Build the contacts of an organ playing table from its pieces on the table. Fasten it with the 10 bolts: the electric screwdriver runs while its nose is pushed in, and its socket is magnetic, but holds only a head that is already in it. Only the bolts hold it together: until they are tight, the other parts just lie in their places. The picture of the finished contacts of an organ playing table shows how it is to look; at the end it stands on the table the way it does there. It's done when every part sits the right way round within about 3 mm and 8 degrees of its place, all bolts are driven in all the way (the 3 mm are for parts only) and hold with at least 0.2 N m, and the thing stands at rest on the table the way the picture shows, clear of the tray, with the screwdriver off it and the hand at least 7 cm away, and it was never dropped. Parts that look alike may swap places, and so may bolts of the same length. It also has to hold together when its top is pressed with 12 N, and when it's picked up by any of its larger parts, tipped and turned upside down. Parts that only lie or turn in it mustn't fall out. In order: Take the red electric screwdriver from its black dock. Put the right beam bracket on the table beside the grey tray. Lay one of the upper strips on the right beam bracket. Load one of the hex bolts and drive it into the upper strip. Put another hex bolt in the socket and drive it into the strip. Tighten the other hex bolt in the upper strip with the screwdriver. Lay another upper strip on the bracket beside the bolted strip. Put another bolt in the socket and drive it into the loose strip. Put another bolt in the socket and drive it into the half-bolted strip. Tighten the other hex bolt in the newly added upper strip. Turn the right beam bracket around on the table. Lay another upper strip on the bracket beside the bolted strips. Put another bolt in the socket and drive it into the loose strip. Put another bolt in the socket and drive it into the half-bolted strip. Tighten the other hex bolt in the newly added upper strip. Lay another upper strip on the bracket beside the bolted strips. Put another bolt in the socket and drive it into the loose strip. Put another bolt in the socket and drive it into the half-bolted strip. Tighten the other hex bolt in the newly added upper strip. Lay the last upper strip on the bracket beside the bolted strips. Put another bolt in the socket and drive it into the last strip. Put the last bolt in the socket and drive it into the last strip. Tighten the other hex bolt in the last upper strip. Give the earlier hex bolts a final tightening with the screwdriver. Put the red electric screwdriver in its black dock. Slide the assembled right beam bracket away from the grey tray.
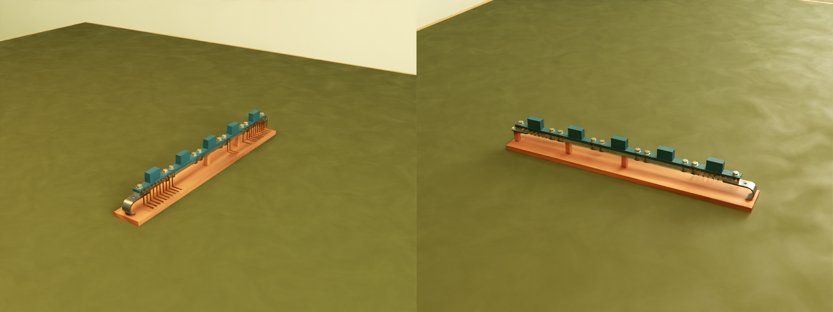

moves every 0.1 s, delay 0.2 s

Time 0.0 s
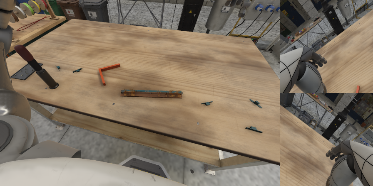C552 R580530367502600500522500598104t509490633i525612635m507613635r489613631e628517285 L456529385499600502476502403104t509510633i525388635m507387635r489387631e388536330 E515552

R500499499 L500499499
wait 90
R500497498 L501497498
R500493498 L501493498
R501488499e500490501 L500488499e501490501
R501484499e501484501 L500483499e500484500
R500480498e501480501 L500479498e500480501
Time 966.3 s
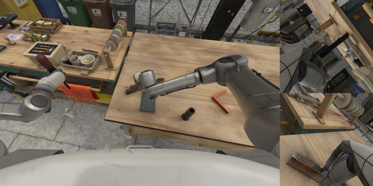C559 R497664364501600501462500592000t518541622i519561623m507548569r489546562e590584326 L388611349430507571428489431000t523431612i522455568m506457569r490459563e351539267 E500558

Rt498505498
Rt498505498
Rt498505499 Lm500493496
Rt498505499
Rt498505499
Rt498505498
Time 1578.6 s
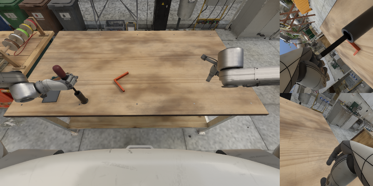C557 R600624357501600499568500574021t515525622i517577623m507547580r489544571e645535287 L409622359535505593407490536000t523433613i522455568m506456569r490459563e352537279 E500558

L500516499
L500514498
L500510498m500495496r499494496
L502507498
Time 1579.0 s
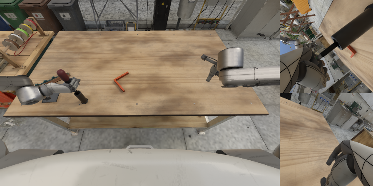C558 R600624357501600499568500574021t515525622i517577623m507547580r489544571e645535286 L409629359535505593407490536000t523433613i522455568m506456569r490459563e353543282 E500558

L501504499i500498496
L500504499
L500505499
L501506499
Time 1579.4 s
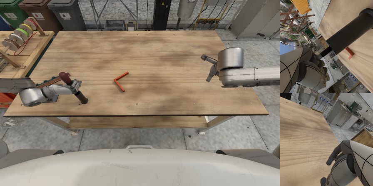C558 R600624357501600499568500574021t515525622i517577623m507547580r489544571e645535286 L409633359535505593407490536000t523433613i522455568m506457569r489460563e354546283 E500558

L501505499
L501504499
L501505499
L501505499
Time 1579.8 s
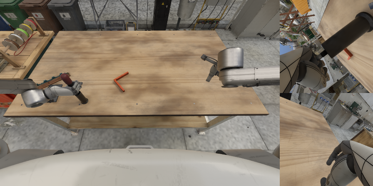C558 R600624357501600499568500574021t515525622i517577623m507547580r489544571e645535286 L409636359535505593407490536000t523433613i522455568m506457569r489460563e355548284 E500558

L500505499
L500505499r499494497
L500504499
hold
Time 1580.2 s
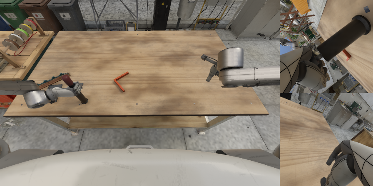C558 R600624357501600499568500574021t515525622i517577623m507547580r489544571e645535286 L409639359535505593407490536000t523433613i522455568m506457569r489460563e355551285 E500558

Lm500495497
L501499499i499497496
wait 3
Li500498496r499494496
L500499498500500500500t501497499i501500503m500500501r500500501
Lt501491499i501496516m500500506r500500504
Lt503482499i502484530m499489528r499496520
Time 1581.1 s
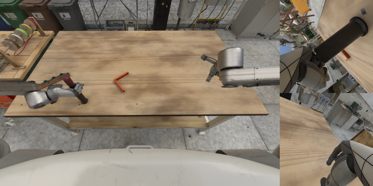C558 R600624357501600499568500574021t515525622i517577623m507547580r489544571e645535286 L409640359535505593407490536000t523433613i522455568m506456569r489459563e355552286 E500558

Lt504475496i503464540m499467543r498479537
Lt505476493i503464531m500461540r496464541
Lt505476487i501474522m500466523r498461530
Lt504484490i500491507
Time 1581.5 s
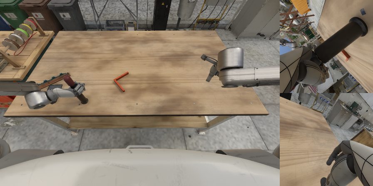C558 R600624357501600499568500574021t515525622i517577623m507547580r489544571e645535286 L409640359535505594407490535000t523428621i524442591m505448596r488456584e355552286 E500558

Lt504484488i499495504m500489502r500488504
Lt504482487r500495501
Lt505480485
Lt502489492i500499504
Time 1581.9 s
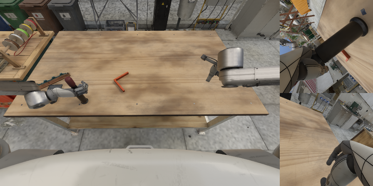C557 R600624358501600499568500574021t515525622i517577623m507547580r489544571e645535287 L409640359535506593407490536000t524423623i525418607m505414619r486418614e355552286 E500558

Lt499504502i500496514m500497503r500499501
L502500499t493538514i500486524m500492508r500497505
Lt488568513i500476523m501486512r501484514
Lt486579507i500480513m501486511r502475515
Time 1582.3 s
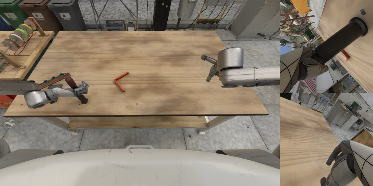C557 R600624357501600499568500574021t515525622i517577623m507547580r489544571e645535287 L409640359536506593407490536000t524423624i525414611m505409620r486416614e356552286 E500558

Li500486503m501487508r503477511
Lt496527496i500498501
Lt498511497m500496501r501496501
hold
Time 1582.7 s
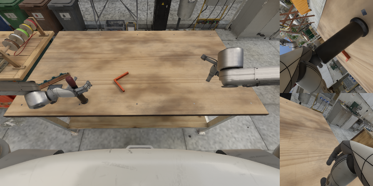C557 R600624358501600499568500574021t515525622i517577623m507547580r489544571e645535287 L409640359535506593407490536093t510499636i525388635m506392634r488391631e355552286 E500558

Lm500499500
L500499498
L499499496
L498498493i499500500
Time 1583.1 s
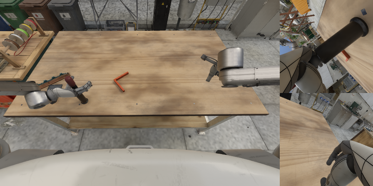C557 R600624358501600499568500574021t515525622i517577623m507547580r489544571e645535287 L409640359535506593407490535104t509510633i525388635m506388635r489387632e355552286 E500558

L497498489
L495497483i500499500
L492496477
L490495473
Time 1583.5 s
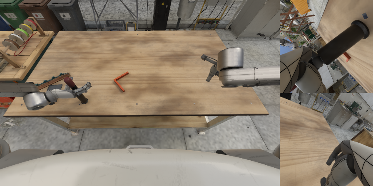C558 R600624357501600499568500574021t515525622i517577623m507547580r489544571e645535286 L408640356535506593407490535104t509510633i524388635m506387635r489387632e355551284 E500558

L489495469
L489495467
L489495467
L490495471
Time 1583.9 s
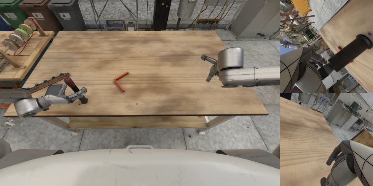C557 R600624357501600499568500574021t515525622i517577623m507547580r489544571e645535287 L404638345535506594407490535104t509510633i525389635m506387635r489387632e351548277 E500558

L492496479
L495497488
L499499494
hold
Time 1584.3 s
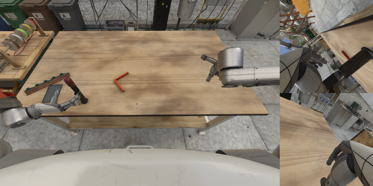C557 R600624358501600499568500574021t515525622i517577623m507547580r489544571e645535287 L400636333535506594407490535104t509510633i525389635m506387635r489387632e349544270 E500558

hold
hold
hold
hold
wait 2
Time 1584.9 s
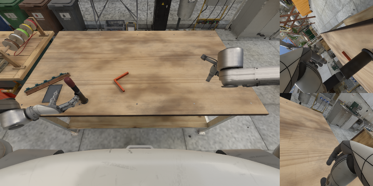C557 R600624358501600499568500574021t515525622i517577623m507547580r489544571e645535287 L399636332535506593407490536104t509510633i525389635m506387635r489387632e349544269 E500558

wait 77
Li498499500m499514499r500505500
Li495499499m499542489r499530498
Li493499499m500560463r499563474
Li494500499m501549449r500560451
Li496500500m502524458r502536446
Lm501506479r502510467
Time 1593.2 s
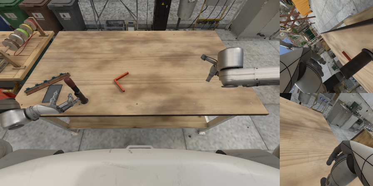C557 R600624358501600499568500574021t515525622i517577623m507547580r489544571e645535287 L399636332535506593407490536080t509510633i519388634m505440613r487436620e349544269 E500558

hold
Lm500500498r500500494
Lm500500499
hold
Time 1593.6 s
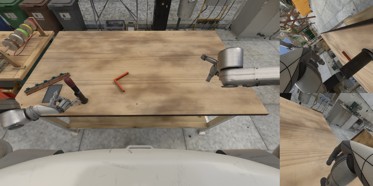C557 R600624358501600499568500574021t515525622i517577623m507547580r489544571e645535287 L399636332535506593407490536074t509510633i516388634m507453581r489457575e349544269 E500558

Lt500497501i500501500
L496497497t501494501i500504501
L489495494500498500500t502491501i500507501
L478492491500493500500t502489500i500509501
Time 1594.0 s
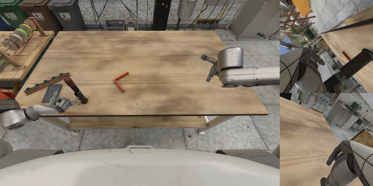C557 R600624358501600499568500574021t515525622i517577623m507547580r489544571e645535287 L399636332535505593407490536072t509509633i516389635m507453580r489456571e349544269 E500558

L468490488500488500500t502491499i500510500
L461489490501482500500t502491499i500510500
L459490494501476500500t502491496i500510496
L460492501500471500500t503490493i500511493
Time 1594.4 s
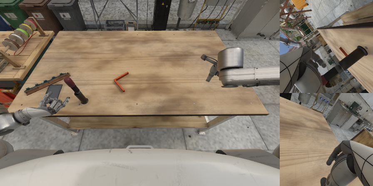C557 R600624357501600499568500574021t515525622i517577623m507547580r489544571e645535287 L387633328522506597403490523053t511496634i516401636m507453580r489456571e347540263 E500558

L462493508500468500500t503490490i500511490e499495490
L465496513501467500500t502490492i500510492
L468498518501467501500t502490495i500510495
L471500521500466500500t501492498i501510498
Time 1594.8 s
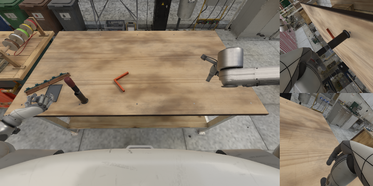C557 R600624358501600499568500574021t515525622i517577623m507547580r489544571e645535287 L368630331479506598403490480033t514483625i517415627m507453580r489456571e346537256 E500558

L474501524499466499500i501506499
L477502525496467497500i501506500
L478503526494468493500t500498500i500505500
L481503526492470489500t501496500
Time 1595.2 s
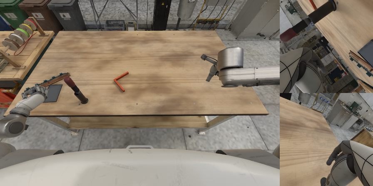C557 R600623358501600499568500574021t515525622i517577623m507547580r489544571e645535287 L353630340435508576424490436019t516475622i517426624m507453580r489456571e346540257 E500558

L483502526491472485500i500502500e504501519
L485502526491474482500t501496500
L486502526493475479500t500499500i501503499
L487503525494476477500t500496499i501506498m500500498r500500498
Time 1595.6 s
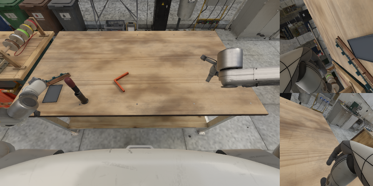C557 R600624358501600499568500574021t515525622i517577623m507547580r489544571e645536287 L342633350413529539457491410014t516471622i518430624m507453580r489456571e347543262 E500558

L486502524496477476500t500493498i501509496m500500496r500500497
L487503523498478475500t500499500i499498500m500500501r500500501
L488504523500479474500t500501501m500500502
L487505522503479473500r500500502
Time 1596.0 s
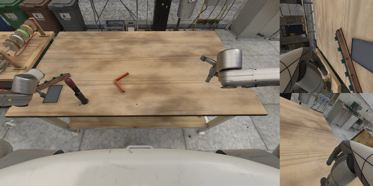C557 R600625358501600499568500574021t515525622i517577623m507547580r489544571e645536287 L336638358420560505488493401005t517466621i519436621m507453577r489456569e349543269 E500558

L487505521505480473500i500498501e506501516
L487506520507480474500
L487507518509480475500
L488509516511481476500
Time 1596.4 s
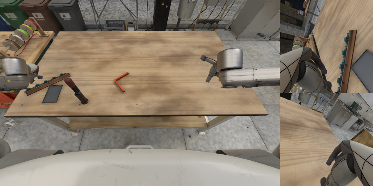C557 R600625357501600499568500574021t515525622i517577623m507547580r489544571e645536287 L331641367451586488517496402011t517468622i518430623m507453580r489456571e351542275 E500558

L488512514512481477500
L489516512513482479500
L490519511513483482500
L493519508510487487500
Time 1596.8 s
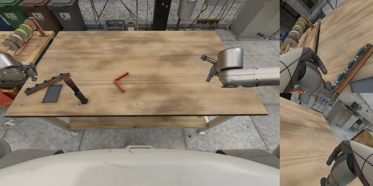C558 R600624357501600499568500574021t515525622i517577623m507547580r489544571e645536287 L327646375489599494545499411011t517468622i518430624m507453580r489456571e352546279 E500558

L496516505507492492500
L499510502504496497500
hold
hold
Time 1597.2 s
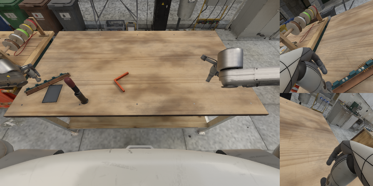C558 R600624357501600499568500574021t515525622i517577623m507547580r489544571e645536286 L325653379507600506559501420011t517468622i518430624m507453580r489456571e354555281 E500558

hold
hold
hold
hold
hold
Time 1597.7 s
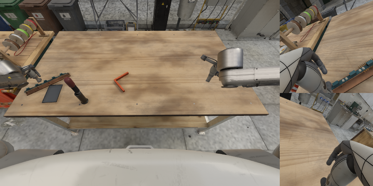C558 R600624357501600499568500574021t515525622i517577623m507547580r489544571e645536287 L325654380506600507560502420011t517468622i518430624m507453580r489456571e354556281 E500558

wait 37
L501501498
L502503498
L504507499
L506510499
L506512498501499500500
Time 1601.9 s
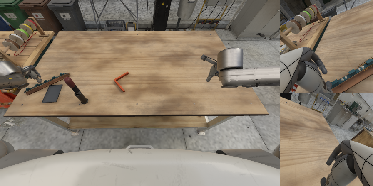C558 R600624357501600499568500574021t515525622i517577623m507547580r489544571e645536287 L325655379506600507560502420011t517468622i518430624m507453580r489456571e354557281 E500558

L505512498
L503510498
L502508499500500500500
L502507499
